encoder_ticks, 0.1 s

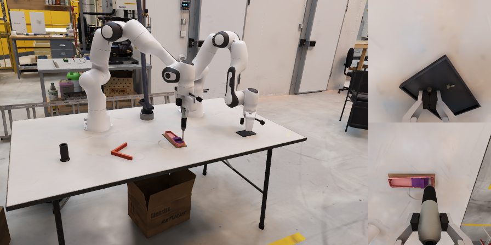R joints 49 15 -7 118 2 47 -49, 493 37 210, 0 0 -100, 100 0 0, 30. L joints -31 26 7 142 -14 12 -137, 486 530 15, 0 0 -100, 81 -59 0, 2. Camera 1811 -701 746, -81 45 -37, 47 88 5
2608,2221,1969,3387,2075,2587,1488,30,1696,2347,2123,3664,1886,2189,490,2

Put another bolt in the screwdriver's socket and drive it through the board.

2608,2220,1968,3387,2075,2588,1488,20,1696,2347,2123,3664,1886,2189,490,0
